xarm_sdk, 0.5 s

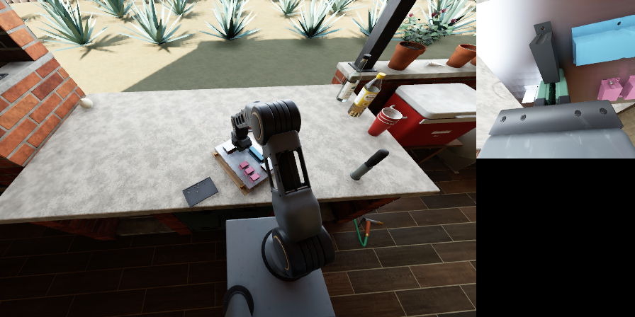R 561 108 54, 2 -3 -100, -85 -53 0, 6. Base. Head -4 54. Camera 13 161 716, 59 -4 -81, -7 -100 0
arm.set_servo_cartesian([560.8, 108.1, 54.2, 179.9, -1.9, -58.2])
arm.set_gripper_position(54)
base.move(0.0, 0.0, 0.0)
head.move(-3.9, 54.0)

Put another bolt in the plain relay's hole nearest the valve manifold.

arm.set_servo_cartesian([560.8, 108.0, 51.6, 179.9, -1.8, -58.2])
arm.set_gripper_position(0)
head.move(-4.1, 54.0)
